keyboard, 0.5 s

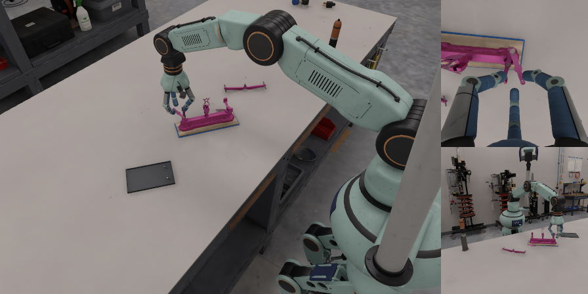R -154 750 905, -1 100 -1, -99 0 13, 32, tips 0 -24 146, 21 12 147, -20 12 146. Base. Camera 836, 0 73 69, 100 1 0

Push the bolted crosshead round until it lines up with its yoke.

> x15
